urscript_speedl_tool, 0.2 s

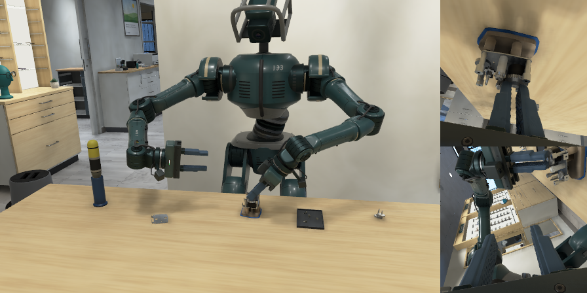R -62 365 1088, 99 11 9, -12 99 8, 41. L 87 462 1032, -63 76 19, -28 0 -96, 8. Base. Camera 530, -1 28 96, 100 3 0

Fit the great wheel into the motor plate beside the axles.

speedl(in_tool([0.000, 0.000, 0.000, 0.00, 0.00, 0.00]), a=5) # right
rq_move(159) # right
speedl(in_tool([0.004, 0.005, 0.005, 0.00, 0.00, 0.00]), a=5) # left
rq_move(254) # left
set_base([0.000, 0.000, 0.00])
